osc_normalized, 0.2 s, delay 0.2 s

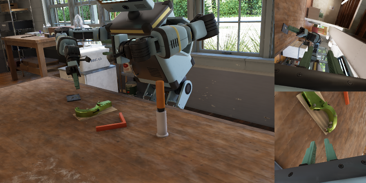R 500 -93 879, 32 54 -78, 52 59 62, 23. L 534 224 1103, -2 -100 0, 0 0 100, 38. Base. Camera 1262 1144 1264, -67 -68 -30, -70 71 -7

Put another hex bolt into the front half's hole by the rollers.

[-0.067, -0.160, -0.015, -0.199, -0.189, 0.251, 0.58, 0.000, 0.000, 0.000, 0.000, 0.000, 0.000, 0.31, 0.000, 0.000, 0.000]
